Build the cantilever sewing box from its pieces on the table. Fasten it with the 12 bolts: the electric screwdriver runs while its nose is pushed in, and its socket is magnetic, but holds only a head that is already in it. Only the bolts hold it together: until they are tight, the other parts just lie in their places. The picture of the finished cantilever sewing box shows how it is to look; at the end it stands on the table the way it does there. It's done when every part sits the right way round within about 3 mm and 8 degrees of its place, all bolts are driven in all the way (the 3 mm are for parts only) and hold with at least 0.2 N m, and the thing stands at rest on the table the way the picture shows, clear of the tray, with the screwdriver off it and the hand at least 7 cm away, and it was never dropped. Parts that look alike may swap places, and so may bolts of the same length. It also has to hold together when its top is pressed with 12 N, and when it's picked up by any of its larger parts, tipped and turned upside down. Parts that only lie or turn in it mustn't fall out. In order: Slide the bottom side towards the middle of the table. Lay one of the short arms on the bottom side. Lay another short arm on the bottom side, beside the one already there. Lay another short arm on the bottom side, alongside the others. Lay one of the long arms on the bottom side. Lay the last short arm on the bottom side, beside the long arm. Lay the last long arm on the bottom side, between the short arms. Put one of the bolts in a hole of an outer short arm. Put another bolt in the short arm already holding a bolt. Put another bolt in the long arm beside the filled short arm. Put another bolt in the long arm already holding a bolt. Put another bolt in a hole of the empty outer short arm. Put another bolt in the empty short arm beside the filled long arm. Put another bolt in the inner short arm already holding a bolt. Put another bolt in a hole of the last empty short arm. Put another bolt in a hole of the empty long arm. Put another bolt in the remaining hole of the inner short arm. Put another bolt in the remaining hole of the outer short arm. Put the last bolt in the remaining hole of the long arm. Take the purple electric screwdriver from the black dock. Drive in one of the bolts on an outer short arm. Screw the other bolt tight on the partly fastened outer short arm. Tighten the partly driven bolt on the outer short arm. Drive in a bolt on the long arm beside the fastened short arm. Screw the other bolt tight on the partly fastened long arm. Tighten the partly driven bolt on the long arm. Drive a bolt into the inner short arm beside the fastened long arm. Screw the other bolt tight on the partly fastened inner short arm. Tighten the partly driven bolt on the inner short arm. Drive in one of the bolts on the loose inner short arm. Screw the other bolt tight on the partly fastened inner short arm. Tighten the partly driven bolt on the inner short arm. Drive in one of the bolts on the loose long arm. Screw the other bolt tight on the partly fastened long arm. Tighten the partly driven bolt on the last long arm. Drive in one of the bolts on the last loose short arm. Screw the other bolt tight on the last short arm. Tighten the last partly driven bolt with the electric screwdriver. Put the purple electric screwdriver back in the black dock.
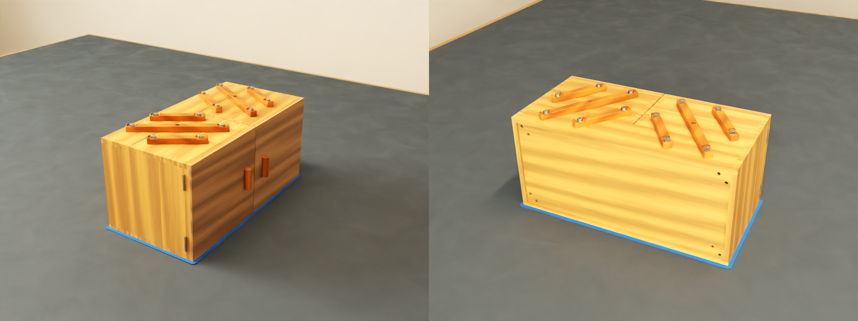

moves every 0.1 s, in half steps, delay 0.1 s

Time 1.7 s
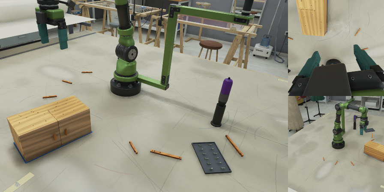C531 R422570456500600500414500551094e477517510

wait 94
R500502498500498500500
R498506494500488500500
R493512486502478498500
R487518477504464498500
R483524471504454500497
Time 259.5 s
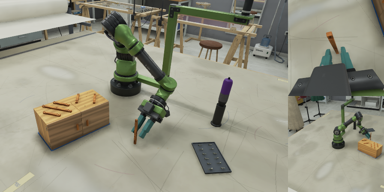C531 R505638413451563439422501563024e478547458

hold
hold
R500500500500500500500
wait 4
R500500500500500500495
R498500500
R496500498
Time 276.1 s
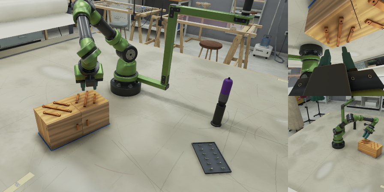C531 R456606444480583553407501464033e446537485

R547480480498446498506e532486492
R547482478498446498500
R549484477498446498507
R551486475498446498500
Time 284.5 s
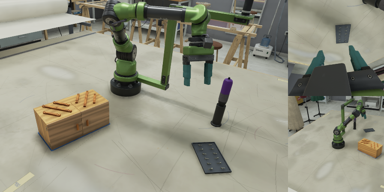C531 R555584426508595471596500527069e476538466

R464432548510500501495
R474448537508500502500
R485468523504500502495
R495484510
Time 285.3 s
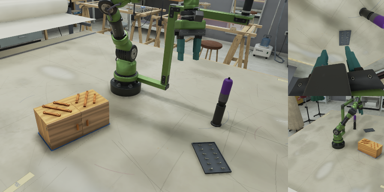C531 R547569437507597477596499527049e472530477

R500500500500500500495
hold
R500500500500500500495
hold
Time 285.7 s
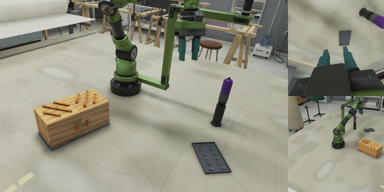C531 R547569437507597478596499527039e472531476

R500500500500500500495
R500500500500502500500
R500502500500506500497
R500502502502510500500
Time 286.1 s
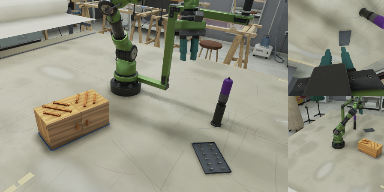C531 R547569437507597478596499527029e472531476

R498504504504514498500
R498506504506520496500
R498508504506524496500e502496504
R498510506508530496500
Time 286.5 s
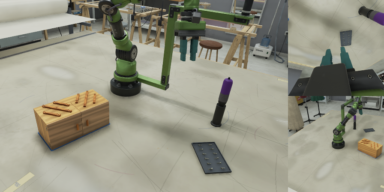C531 R547570438506598480599497516026e472531476

R498510506510536495500e503494510
R496510508510540494500
R496510508510544494500e503492512
R496512508512548493500
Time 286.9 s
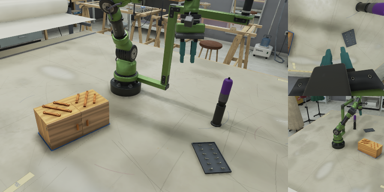C531 R546572439505599485599493490026e473529478

R496512508512554495500
R497512510514558495500e507490514
R499510512514562495500
R497510510514566495500
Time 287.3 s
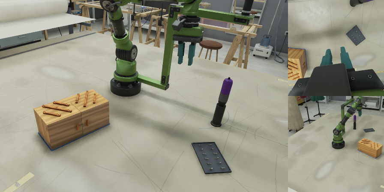C531 R545574441505600492588492453026e474528480

R497510510514570495500e505492514
R496510508516574495500
R498510508516576497500
R498508508516580497500e507490518
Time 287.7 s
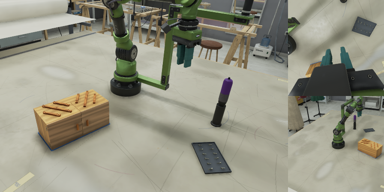C531 R545576443506600500553497415026e475526483

R499506510516582497500
R498504508518584499500
R498504506518584499500
R500502504518586501500
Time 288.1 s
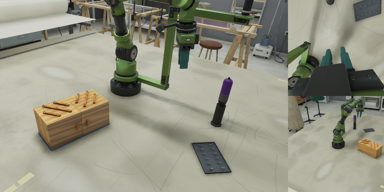C531 R544578445510599508495508400026e476524486

R500500502520588501500
R502498502520588501500
R502498500520586501500
R502496498522586501500
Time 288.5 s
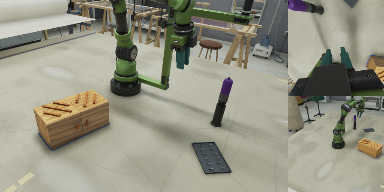C531 R545578446516598514437521425026e478522490

R502494496522584501500
R502494496522582501500e503494514
R502492496524580501500
R502490492524580501500
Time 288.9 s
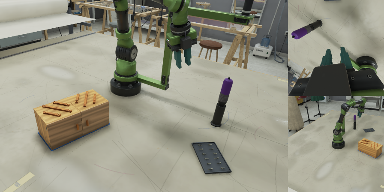C531 R545577445525595517406528480026e480520494

R504490492524576501500
R502490492524572501500
R501488490522568499500
R501488490522564499500
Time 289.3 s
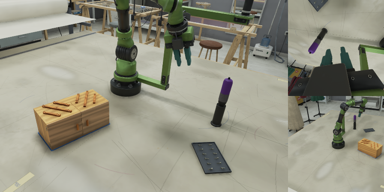C531 R545575443534592517411526539026e481519497

R501488490522560499500
R501488490520556497500
R501488490520552497500
R499488490520548497500
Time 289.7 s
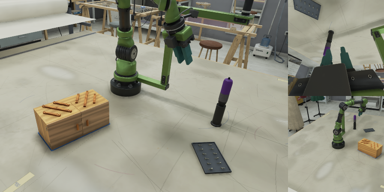C531 R546572441543589514438518577026e483518500

R499488490516542497500
R500490492514536497500
R500490494514530497500
R500492494512526497500
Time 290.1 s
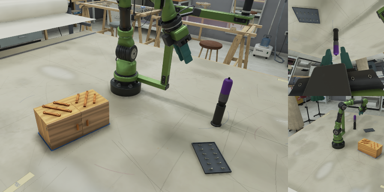C531 R546570439549587511466508594026e484518503

R500494494508520498500
R500496496506514500500
R500496498504510500500
hold
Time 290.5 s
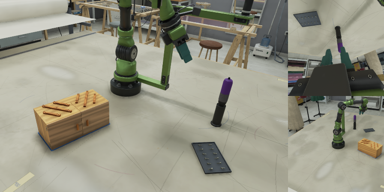C531 R546568438551585509481501598026e484517503

hold
hold
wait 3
R502504498
R506516492502500496500
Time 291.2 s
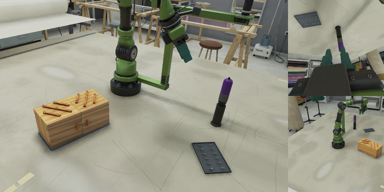C531 R546568438552585508483500599026e484517504

R511532483502500492500
R521550471501500488500e474514451
R526562461503500484500
R524570457503500482500
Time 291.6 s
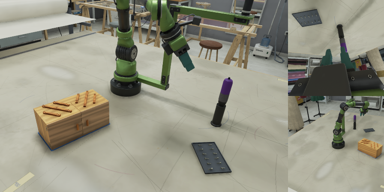C531 R549576433557581510483500599026e481519498

R524574459503500482500
R524574459501500482500
R526572457501502482500
R528572457503502482500
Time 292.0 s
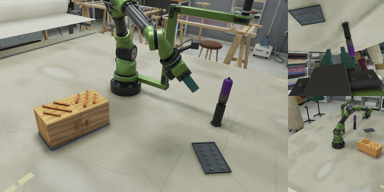C531 R554592424567573512483500599026e476526482

R526574457503500480500
R526576457503500480500
R526578455501502482500
R530576454501502482500
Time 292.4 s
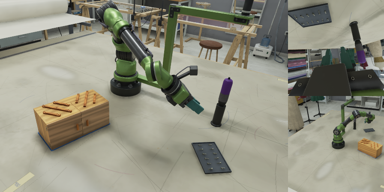C531 R560608415577562514483500599026e473539466

R530576452501500482500
R530578454503500482500
R528580459503500484500e503600448
R522582465501502486500
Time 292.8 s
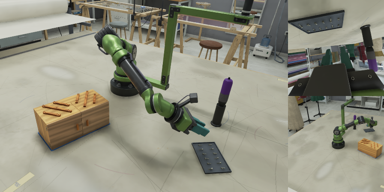C531 R566624405584552515483499599026e473558452

R517578473499502488500
R509562484
R506542492500500496500
R502520498
